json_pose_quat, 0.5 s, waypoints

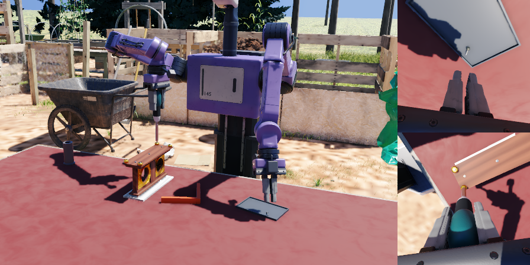R 417 -135 281, 0 0 -100, 98 -18 0, 35. L 535 356 66, 34 21 -91, -53 85 0, 11. Base. Camera 1642 650 593, -86 -43 -27, -45 89 2
{"right": {"position": [0.417, -0.135, 0.281], "rotation": [0.001, -0.768, -0.640, -0.001], "gripper": 0.035}, "left": {"position": [0.535, 0.356, 0.066], "rotation": [0.199, -0.272, 0.940, 0.056], "gripper": 0.011}, "base": [0.000, 0.000, 0.000]}

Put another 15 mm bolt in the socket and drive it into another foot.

{"right": {"position": [0.417, -0.135, 0.275], "rotation": [0.000, -0.768, -0.640, -0.001], "gripper": 0.025}}
